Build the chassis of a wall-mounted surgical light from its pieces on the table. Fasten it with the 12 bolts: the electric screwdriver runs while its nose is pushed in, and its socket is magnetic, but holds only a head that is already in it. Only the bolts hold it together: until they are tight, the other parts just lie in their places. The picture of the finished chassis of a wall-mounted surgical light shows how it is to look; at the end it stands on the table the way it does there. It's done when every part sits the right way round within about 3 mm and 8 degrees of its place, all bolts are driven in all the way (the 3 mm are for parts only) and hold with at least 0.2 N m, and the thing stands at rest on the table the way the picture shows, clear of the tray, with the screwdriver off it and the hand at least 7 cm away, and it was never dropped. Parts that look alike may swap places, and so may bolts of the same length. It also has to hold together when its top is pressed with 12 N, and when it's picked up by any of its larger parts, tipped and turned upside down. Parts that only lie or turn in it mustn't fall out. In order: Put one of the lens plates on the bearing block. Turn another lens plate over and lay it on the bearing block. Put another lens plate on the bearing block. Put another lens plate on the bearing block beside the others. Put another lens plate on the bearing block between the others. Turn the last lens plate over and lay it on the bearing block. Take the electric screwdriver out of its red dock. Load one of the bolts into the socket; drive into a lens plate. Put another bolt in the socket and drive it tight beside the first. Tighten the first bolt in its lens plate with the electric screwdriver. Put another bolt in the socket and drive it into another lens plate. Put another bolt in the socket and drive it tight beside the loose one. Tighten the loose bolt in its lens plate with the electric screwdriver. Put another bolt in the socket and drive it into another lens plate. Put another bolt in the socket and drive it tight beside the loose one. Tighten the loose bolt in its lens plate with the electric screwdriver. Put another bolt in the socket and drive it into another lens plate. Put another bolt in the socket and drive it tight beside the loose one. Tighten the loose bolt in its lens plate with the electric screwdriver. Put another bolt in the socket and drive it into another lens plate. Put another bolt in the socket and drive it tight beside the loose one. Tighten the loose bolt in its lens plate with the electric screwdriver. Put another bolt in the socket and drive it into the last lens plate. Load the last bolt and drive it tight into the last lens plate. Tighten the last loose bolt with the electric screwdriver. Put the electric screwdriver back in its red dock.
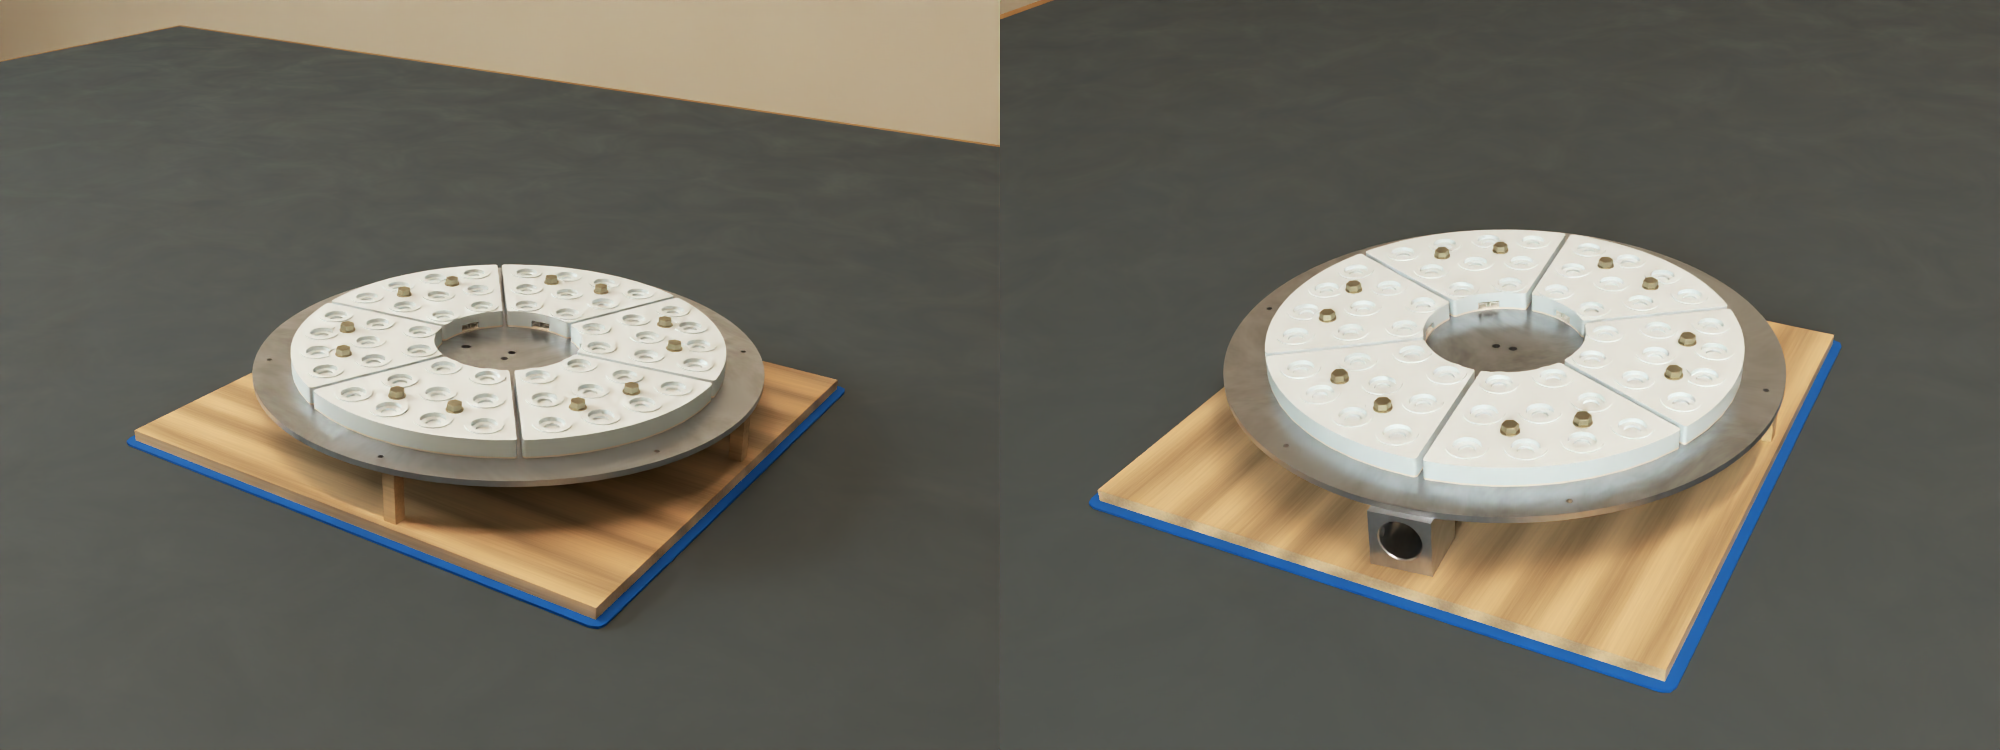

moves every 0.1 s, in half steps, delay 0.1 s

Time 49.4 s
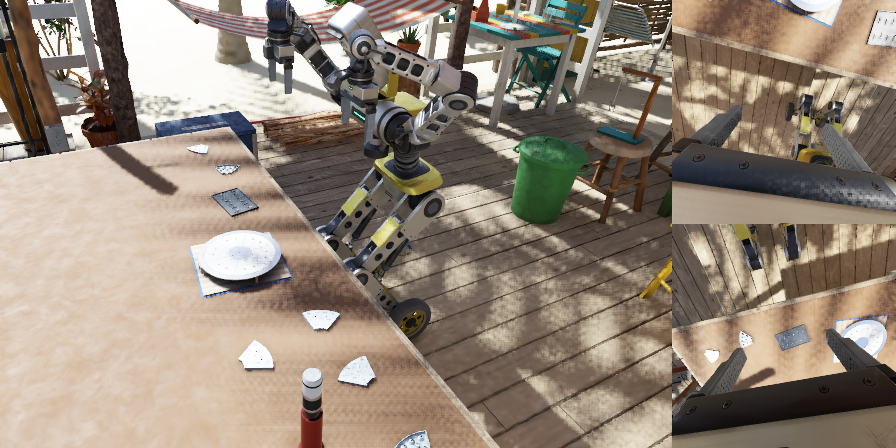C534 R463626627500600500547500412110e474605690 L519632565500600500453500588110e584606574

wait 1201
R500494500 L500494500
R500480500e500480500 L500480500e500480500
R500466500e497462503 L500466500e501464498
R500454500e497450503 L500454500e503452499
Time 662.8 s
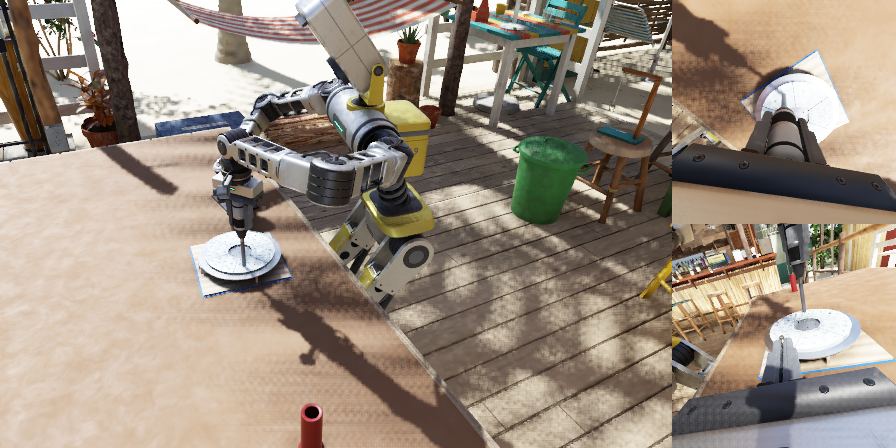C534 R442696562541513410409500458001e447660671 L449674512500600500408500540033e503615464

hold
hold
hold
hold
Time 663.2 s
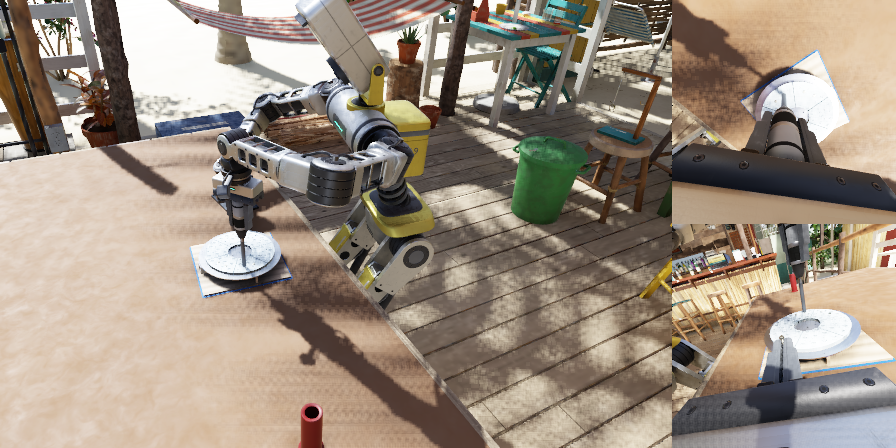C534 R442696562541513410409500458001e447660671 L449674512500600500408500540033e503615464

hold
hold
hold
hold
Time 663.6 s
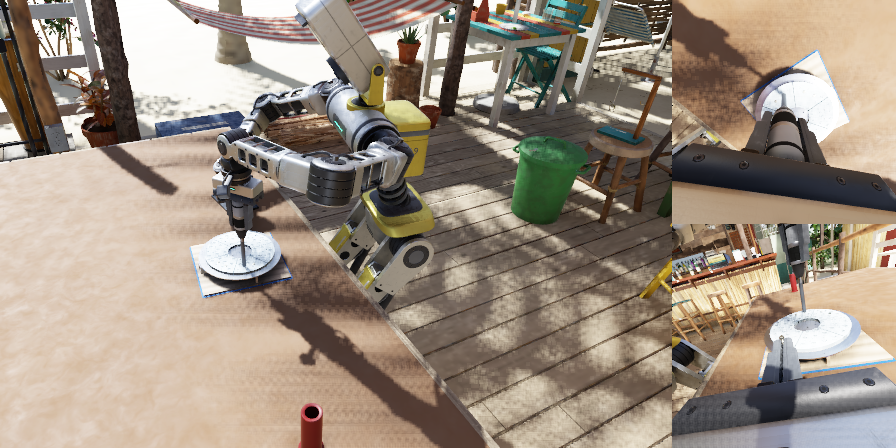C534 R442696562541513410409500458001e447660671 L449674512500600500408500540033e503615464

hold
hold
L500502500
L500504500
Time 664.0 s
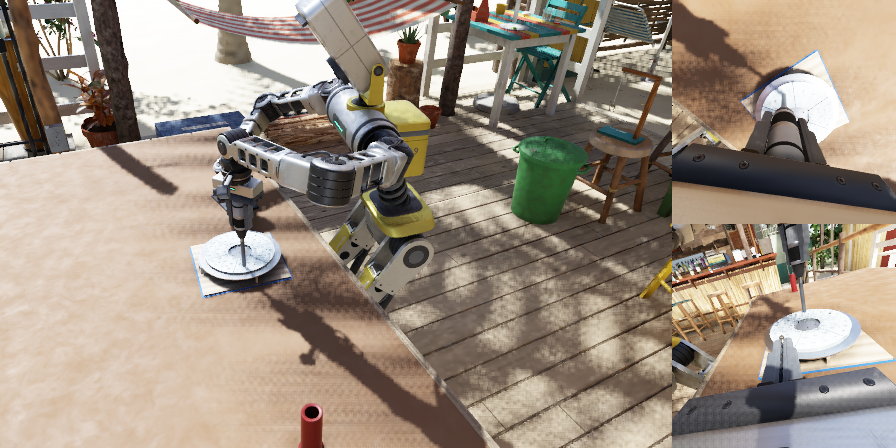C534 R442696562541513410409500458001e447660671 L449674512500600500408500540033e503615464

L500508500
L500510500
L500510500
hold
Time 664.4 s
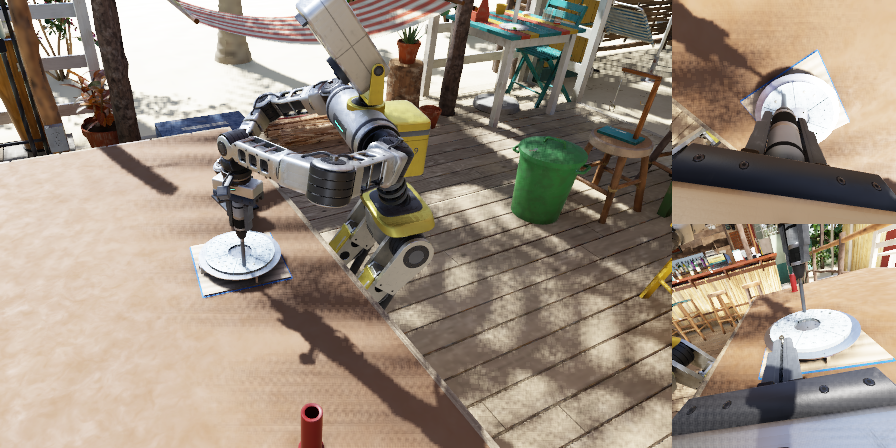C534 R442696562541513410409500458001e448660671 L449675512500600500408500540033e503615464

hold
hold
hold
L500508500
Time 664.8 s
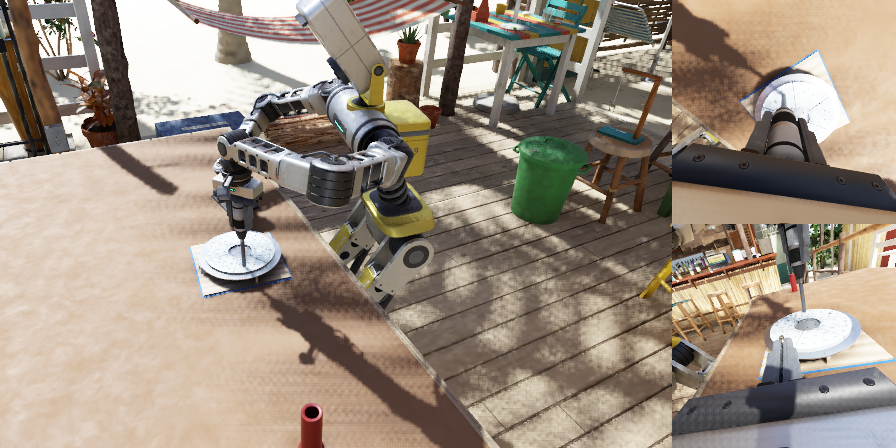C534 R442696562541513410409500458001e448660671 L449675512500600500408500539033e503615464

hold
hold
hold
L500508500
